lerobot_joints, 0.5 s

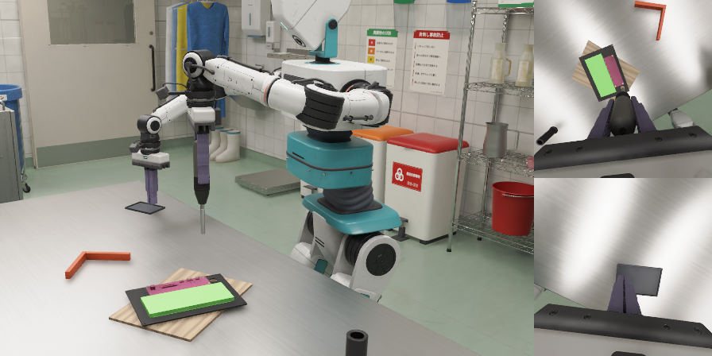R joints 84 57 -106 81 91 -68 -11, 497 -386 799, 0 2 -100, 58 -82 -2, 2. L joints 97 42 -80 93 96 -104 44, 485 213 1039, 0 0 -100, -14 -99 0, 38. Torso joints 366. Base. Camera 831 1484 1400, -36 -89 -27, -93 37 1
{"right_j1.pos": 83.8, "right_j2.pos": 57.2, "right_j3.pos": -105.6, "right_j4.pos": 81.4, "right_j5.pos": 90.8, "right_j6.pos": -68.2, "right_j7.pos": -11.0, "right_grip.pos": 1, "left_j1.pos": 97.1, "left_j2.pos": 41.5, "left_j3.pos": -80.5, "left_j4.pos": 92.9, "left_j5.pos": 96.4, "left_j6.pos": -104.0, "left_j7.pos": 44.5, "left_grip.pos": 30, "t1.pos": 366.4, "forward.pos": 0.0, "left.pos": 0.0, "turn_left.pos": 0.0}

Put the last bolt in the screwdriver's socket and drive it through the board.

{"right_j1.pos": 85.6, "right_j2.pos": 60.5, "right_j3.pos": -101.4, "right_j4.pos": 85.1, "right_j5.pos": 104.8, "right_j6.pos": -66.3, "right_j7.pos": 11.2, "right_grip.pos": 0, "left_j1.pos": 97.3, "left_j2.pos": 41.4, "left_j3.pos": -80.4, "left_j4.pos": 92.9, "left_j5.pos": 96.5, "left_j6.pos": -104.2, "left_j7.pos": 44.6, "left_grip.pos": 22, "t1.pos": 366.1, "forward.pos": 0.0, "left.pos": 0.1, "turn_left.pos": 0.0}
